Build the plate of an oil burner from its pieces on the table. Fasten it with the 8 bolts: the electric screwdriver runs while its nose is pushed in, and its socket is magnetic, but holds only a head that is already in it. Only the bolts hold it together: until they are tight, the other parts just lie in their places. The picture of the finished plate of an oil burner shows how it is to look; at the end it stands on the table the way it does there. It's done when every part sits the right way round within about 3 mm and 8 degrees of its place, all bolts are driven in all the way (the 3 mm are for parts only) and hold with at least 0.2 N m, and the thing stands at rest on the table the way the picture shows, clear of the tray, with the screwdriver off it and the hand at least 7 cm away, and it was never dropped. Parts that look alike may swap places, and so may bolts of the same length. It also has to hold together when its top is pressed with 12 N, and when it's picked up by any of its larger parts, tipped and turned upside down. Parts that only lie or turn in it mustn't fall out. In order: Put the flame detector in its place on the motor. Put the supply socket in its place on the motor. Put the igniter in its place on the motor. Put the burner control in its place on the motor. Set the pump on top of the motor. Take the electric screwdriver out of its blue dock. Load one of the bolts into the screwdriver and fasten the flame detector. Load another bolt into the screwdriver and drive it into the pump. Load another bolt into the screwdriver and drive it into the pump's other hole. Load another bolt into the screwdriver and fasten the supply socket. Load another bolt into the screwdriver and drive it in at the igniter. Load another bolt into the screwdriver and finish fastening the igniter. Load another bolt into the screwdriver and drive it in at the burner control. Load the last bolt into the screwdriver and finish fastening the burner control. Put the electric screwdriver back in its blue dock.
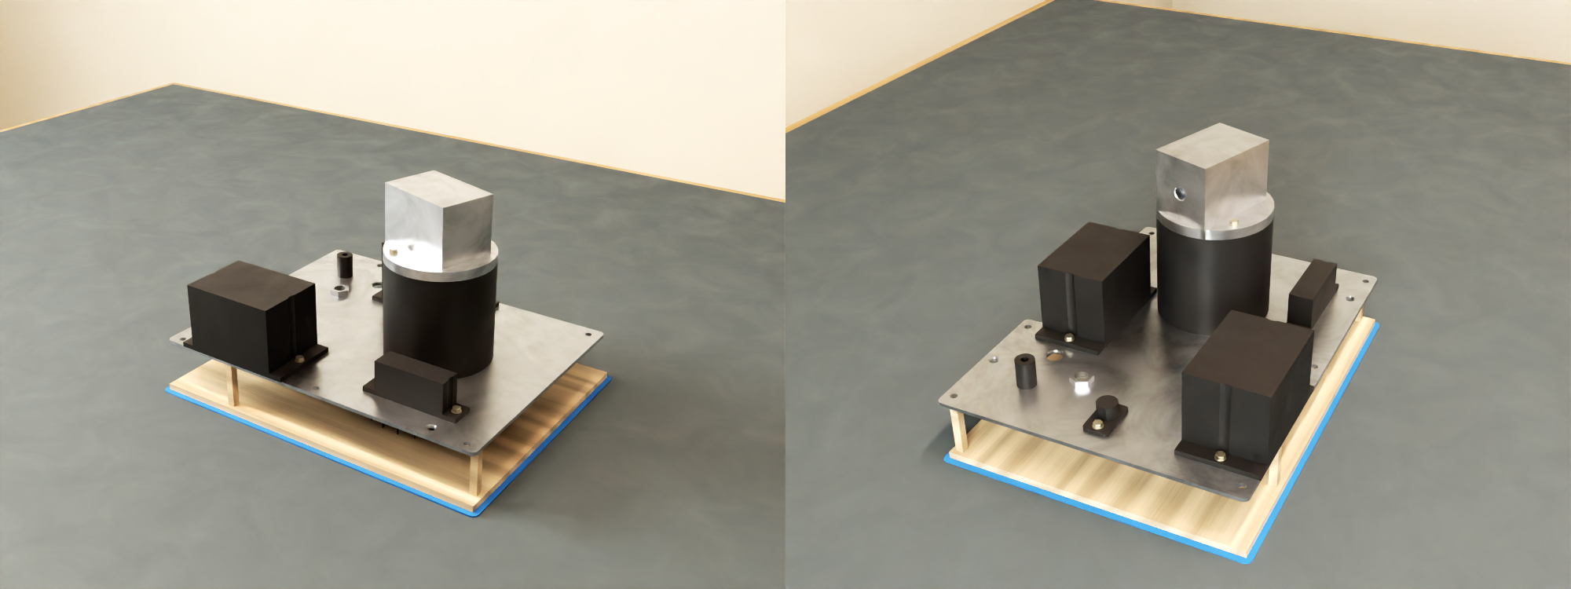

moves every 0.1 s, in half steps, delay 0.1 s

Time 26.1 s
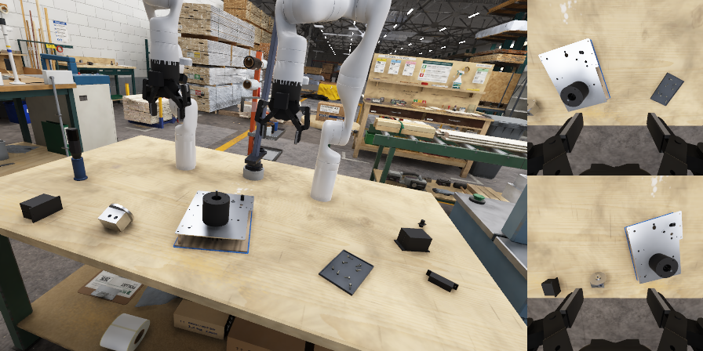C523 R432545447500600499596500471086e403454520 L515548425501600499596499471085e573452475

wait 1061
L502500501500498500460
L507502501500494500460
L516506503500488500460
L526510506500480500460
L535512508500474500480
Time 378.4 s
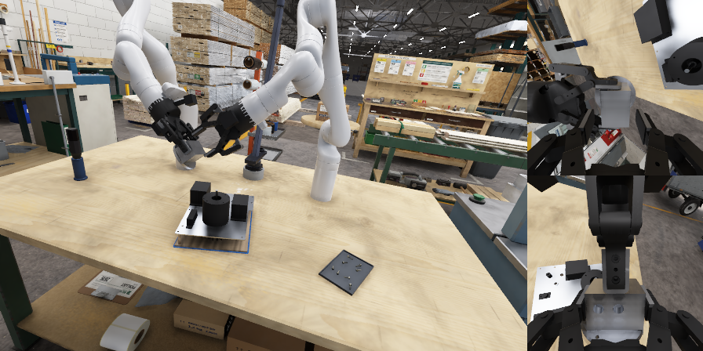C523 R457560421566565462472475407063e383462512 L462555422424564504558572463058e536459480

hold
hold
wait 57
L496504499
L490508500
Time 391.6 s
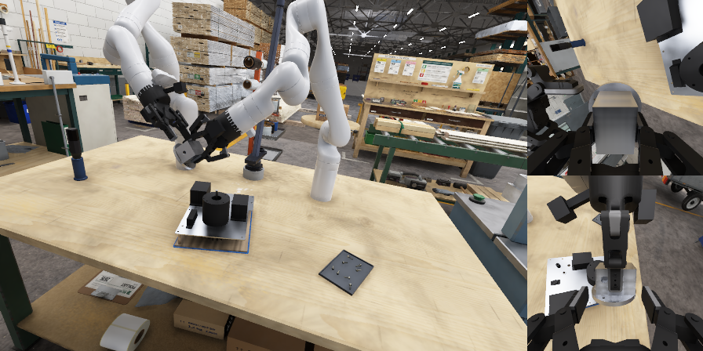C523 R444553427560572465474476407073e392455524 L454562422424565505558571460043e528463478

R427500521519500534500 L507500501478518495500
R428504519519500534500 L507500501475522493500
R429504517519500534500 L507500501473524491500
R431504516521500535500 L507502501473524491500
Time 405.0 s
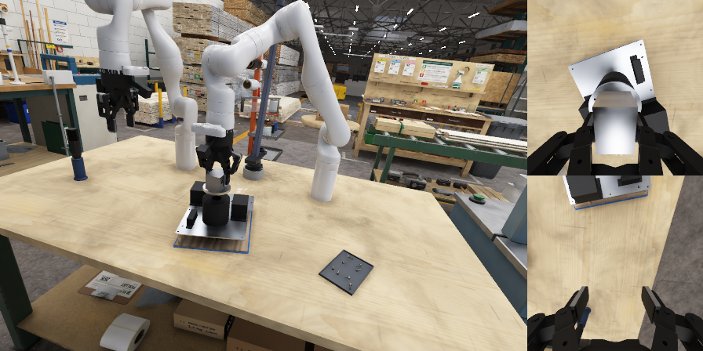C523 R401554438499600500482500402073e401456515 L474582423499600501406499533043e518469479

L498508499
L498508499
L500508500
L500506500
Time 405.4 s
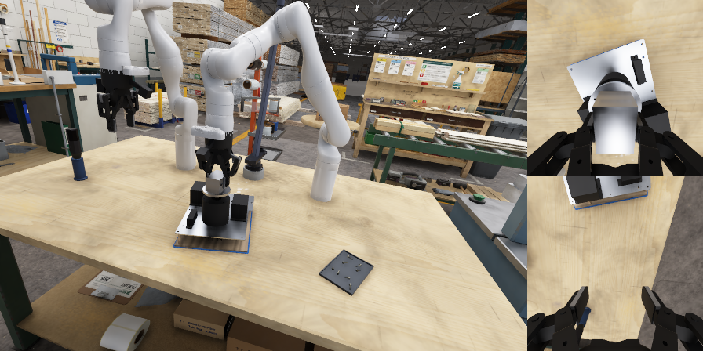C523 R401554438499600500482500402073e401456515 L474584423500600501406499533043e517469478

L500506500
L500508500
L500508500
L500506500
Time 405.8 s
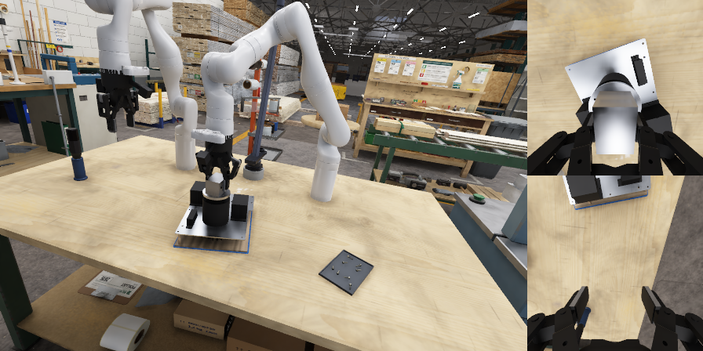C523 R401554438499600500482500402073e401456515 L474587423499600501406499533043e516470478

L500506500
L500508500
L500508500
L500508500
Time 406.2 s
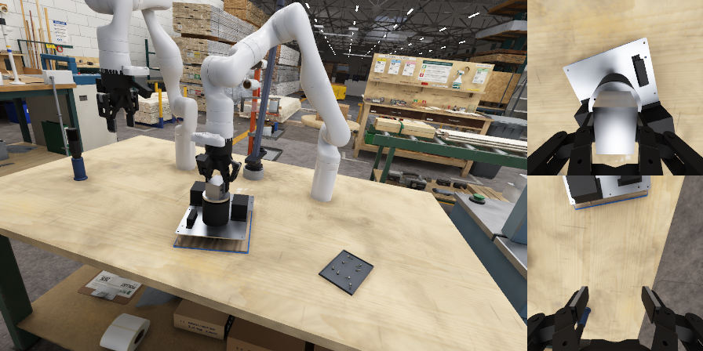C523 R401554438499600500482500402073e401456515 L474589423499600501406499533043e516471478

L500506500
L500504500
L500504500
hold
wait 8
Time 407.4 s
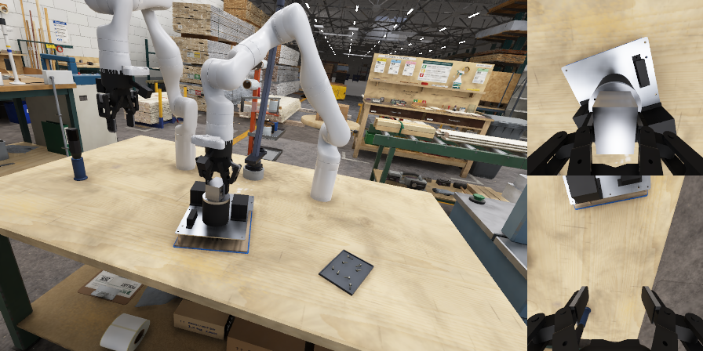C523 R401554438499600500482500402073e401456515 L474590423499600501406499533043e515471477

hold
hold
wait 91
L500504500500500500514
L500504500500500500509
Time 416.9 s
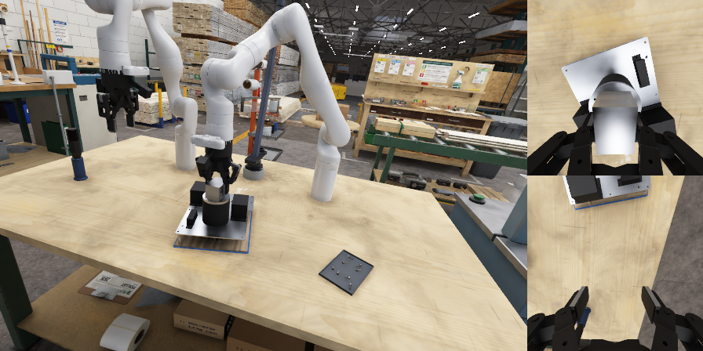C523 R401554438499600500482500402073e401456515 L474590423499600501406499533043e515471477

hold
hold
hold
hold
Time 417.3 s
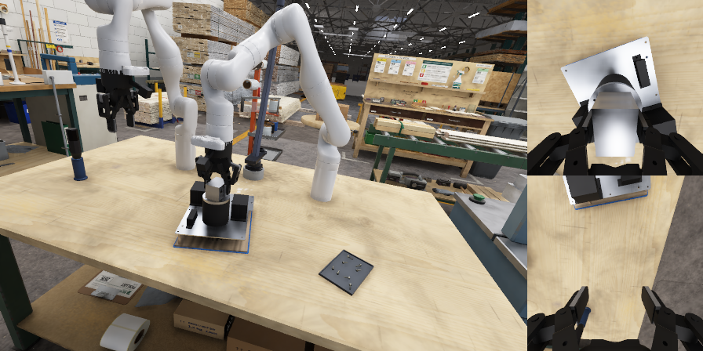C523 R401554438499600500482500402073e401456515 L474590423499600501406499533053e515471477

R496500505500500500485 L500494500
R487502510500502500500 L500482500
R470504522500506500500 L498460499e510490513
R451508538500510500500 L498436499
R434510550500512500500 L500424500500504500500
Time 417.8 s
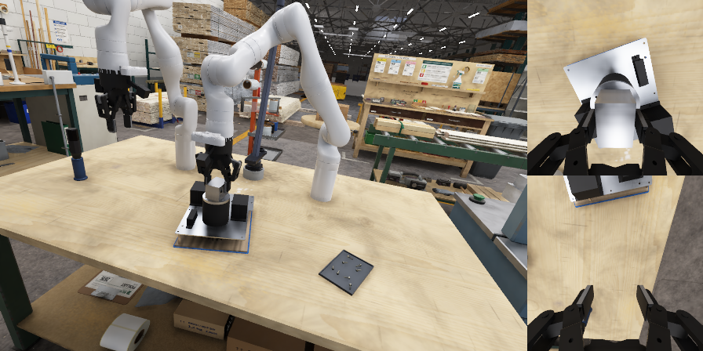C523 R397555442499600501479500402059e401455519 L474584423499600501406499533053e517469479

R421512557500514500500 L503428500500508500500
R413514563500516500500 L511448499501512498500
R412512565498516499500 L528472491501514498500
R412512565500516500500 L552496483500518500460
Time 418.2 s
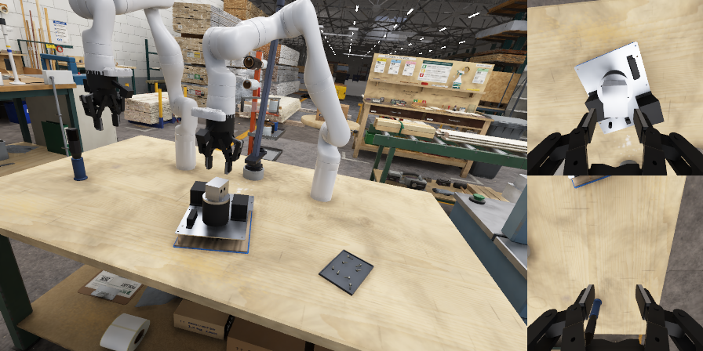C523 R380558454499600501469500405058e400453528 L475571422499600501408499539053e523465480

R414510565500516500500 L574516478500524500460
R416512563500516500500 L589530476500526500460
R414512565500516500500 L593538477500524500461
R414514565500514500500 L591540476500524500500e533488485
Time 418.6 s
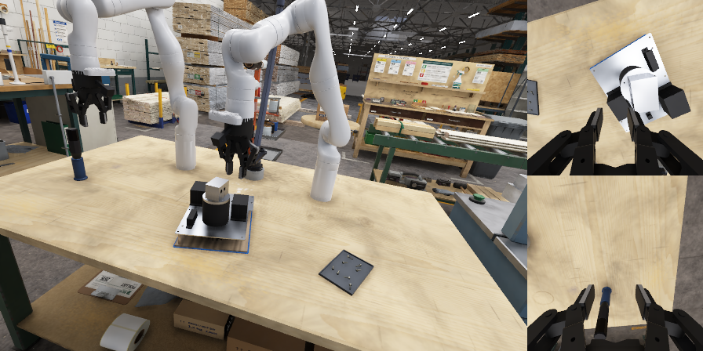C523 R361560468499600500457500409058e398452533 L492575418500600501416499555014e532461477

R412514565500516500500 L591540473500522500500
R410516564502516501500 L589540476500522500500
R410518564502516501500 L586538477500522500500
R418522560500514500500 L583538477500522500500
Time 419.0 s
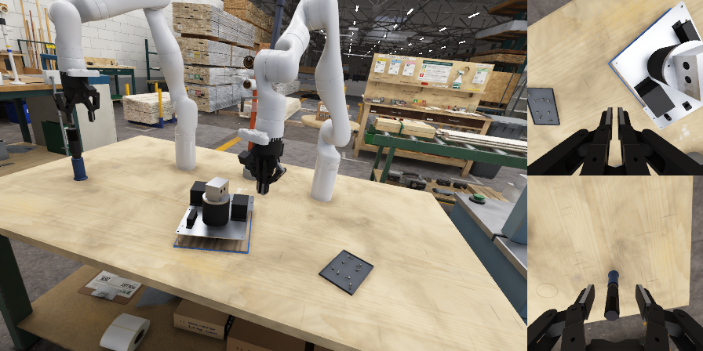C523 R341563482499600501447500415058e392453534 L511584412500600501427499569007e538460472

R429530553500512500500 L583536474499520502500
R449538538500510500500 L580536477499520502500
R470546525 L582534479500520500500
R487542510500502503500 L582534479500520500500e520506465
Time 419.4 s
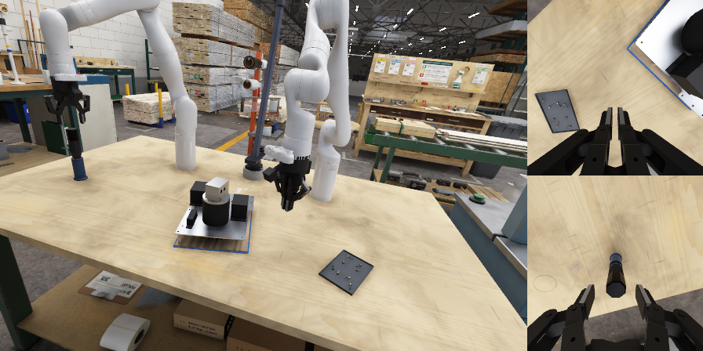C523 R328571493500600501440501420058e384456533 L529592407500600501439499579007e544460464

R496530502 L580536477500520500500
R501518498 L580536477500520500500
R501508498 L579536476500520500500
R498500499500500500500 L579536479500520500500
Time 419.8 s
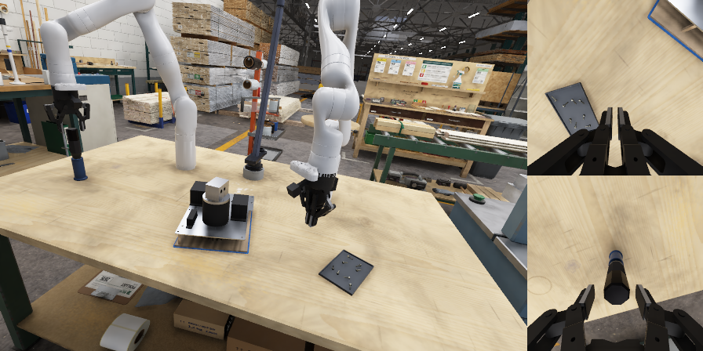C523 R327577493499600501440500420058e383457532 L546600402500600502452499588007e550462455

R500498500 L579538479497520500500
L577536478497520500500
L572538481500518500500
L561536482500516500500
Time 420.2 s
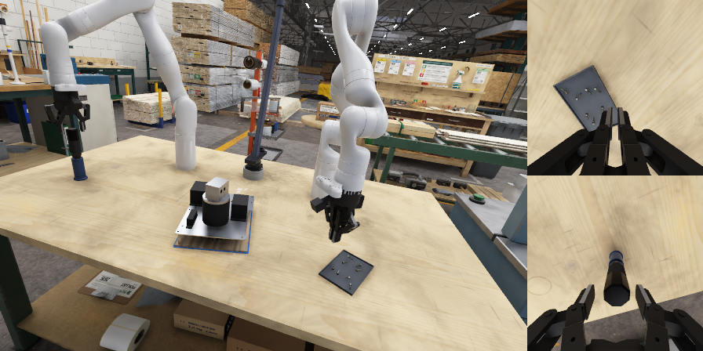C523 R327577493500600501440500420059e383457532 L563608398500600501466499594007e559466445

L546534488500512500500
L530530491
L514524496500502500500
L503516500
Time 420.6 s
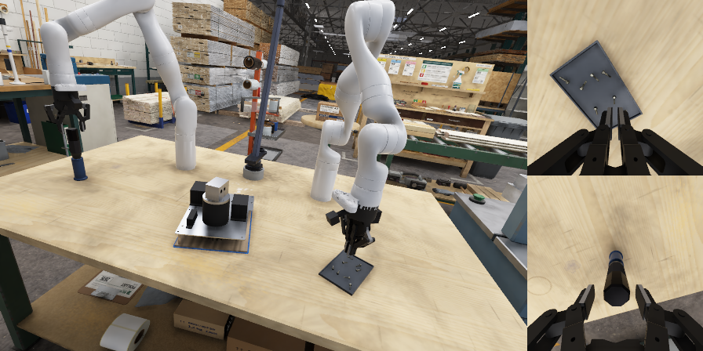C523 R327577493500600501440500420058e383457532 L572615395500600501473499596007e564470438

hold
hold
L500500500
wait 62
R500502500
R498506499 L498504499500502500500
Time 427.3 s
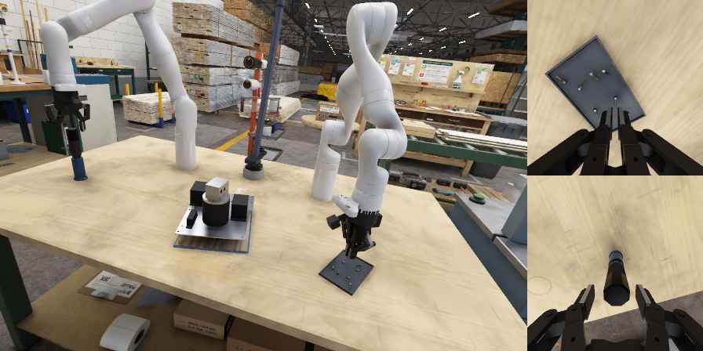C523 R327577493499600501440500420058e383457532 L572617395500600501474499596007e564470438

R498512499 L498508499
R500518500 L499512502500504500500
R500522500 L499514502
R500522500 L499518502500502500500
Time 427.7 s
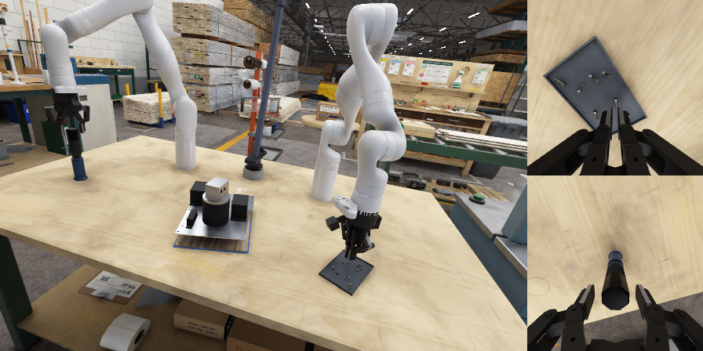C523 R327579493500600501440500420058e381457531 L571618395500600501476499597007e564471436

R500516500 L500518500500502500500e494510488
R500510500 L501514498
R498506499 L500510500
L502508501
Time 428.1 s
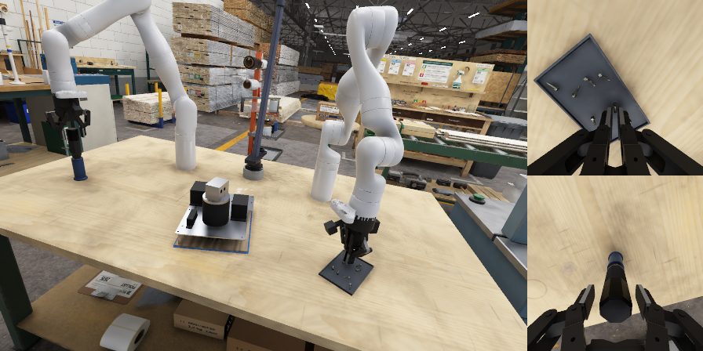C523 R326583493500600501440500420058e379458530 L572622395501600501477499597007e564473434

hold
hold
R500500500500500500460
R500500500500500500460
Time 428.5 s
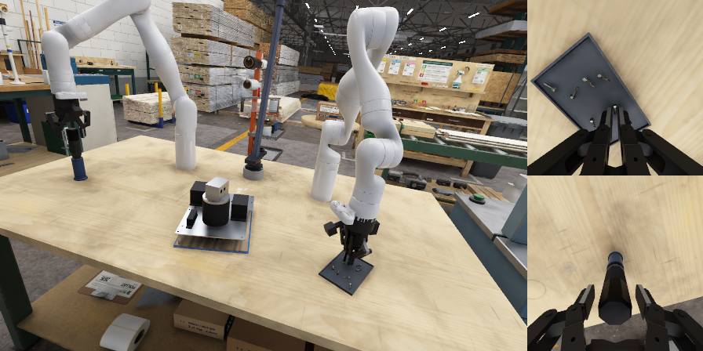C523 R326583493500600501440500420059e379458530 L571622395500600501477499597007e564473434

R500500500500500500460
R500500500500500500460
R500500500500500500490 L502502501500500500495
R500500500500500500490
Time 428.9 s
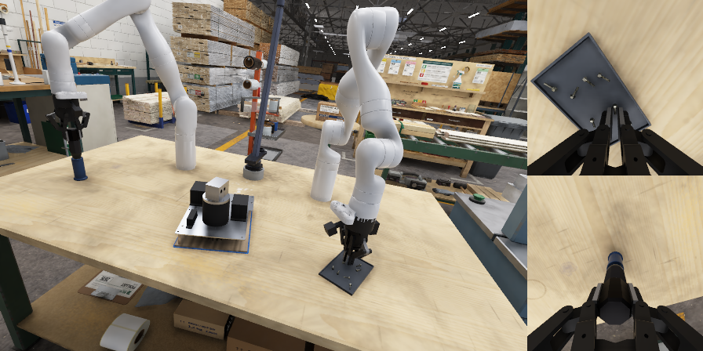C523 R326583493499600501440500420034e379458530 L571622395500600501477499597007e564473434

R500500500500500500490
hold
L501502498
hold
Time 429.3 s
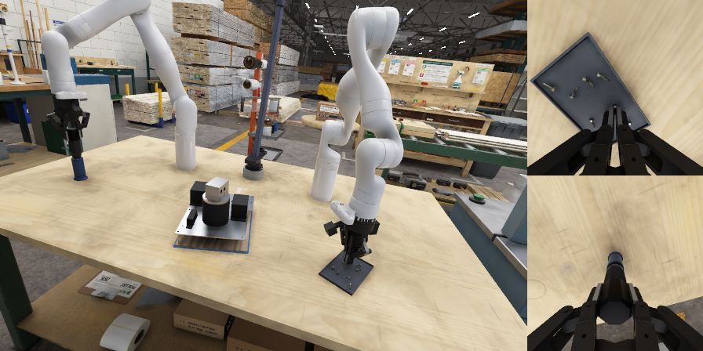C523 R326583493499600501440500420034e379458530 L572622395500600501477499597002e564473434

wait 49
R500492500 L500496500
R500480500 L500484500
R501452498 L494474501500502503500
R500424497 L486472501502506510500
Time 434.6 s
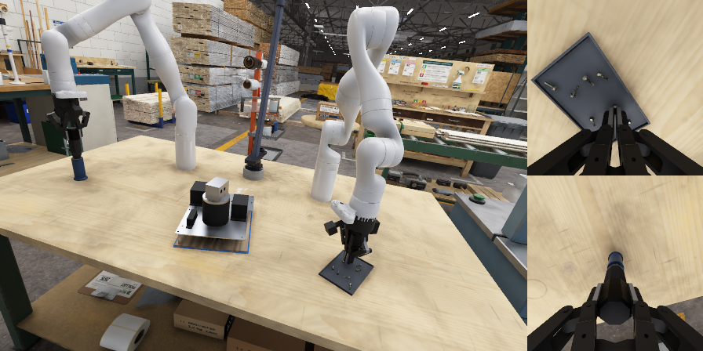C523 R327580493500600501440501420034e381457531 L571620395500600501477499597002e564472436

R498404499 L475476506506512518500
R500398500 L462478508507516526500
R511402496 L457482509506518531500
R531416487500500497500 L458482507505520532500
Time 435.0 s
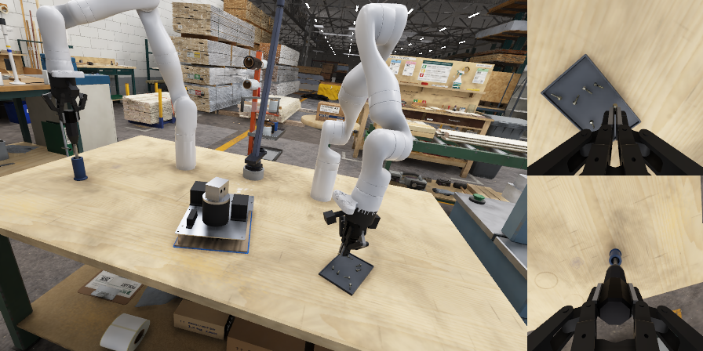C523 R327560493499600501440500420034e389454535 L565615397486599505487493599002e575470437

R556430476499500494500 L457486509506520533500
R573440467498500493500 L456488510504518534500
R585446461496500492500 L456488510504518534500
R591456460498500490500 L456488510501518534500e555524483
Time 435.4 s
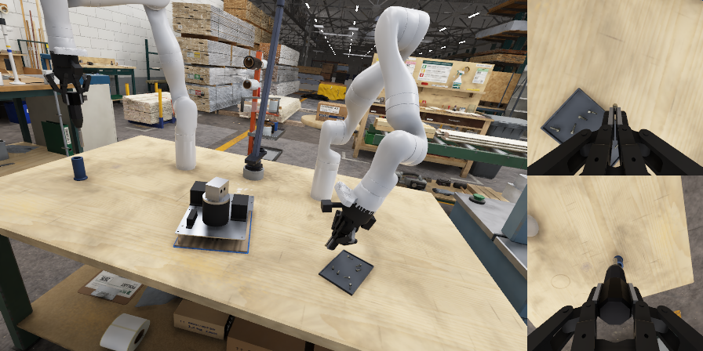C523 R340546487503600499440501420034e398452538 L555612399465593512504489599002e588473435

R594462457498500490500 L456488510501518534500
R596466457498500490500 L456488510500518536500
R595468459498500490500 L460488509499516533500
R595474456498500490500 L464490510499512530500
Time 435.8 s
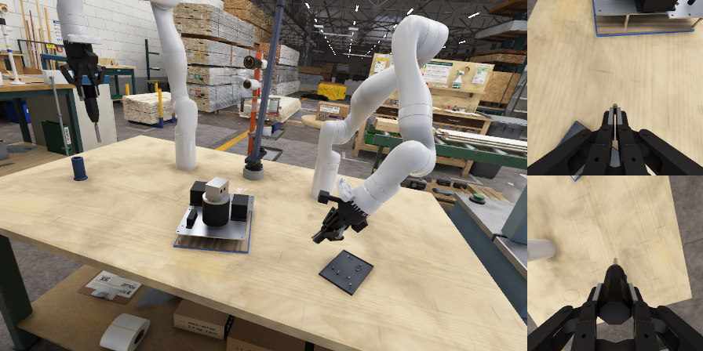C523 R360538478510599498440504420034e404450540 L546609401446582518520492598002e599479431

R596478454496500489500 L469492506499510527500
R598482455496500489500 L476494504498508522500
R599486457498500490500 L483496505499506514500
R599488457498500490500 L489496504498504509500
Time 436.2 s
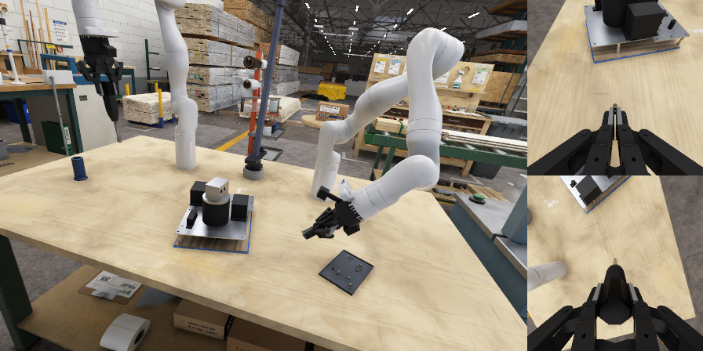C523 R381534469517598496440507420034e407450541 L540607403434572521528497596002e606484428

R600492455496500492500 L496498502501502506500
R600496455495500491500
R602496456496498489500
R599496457498500490500
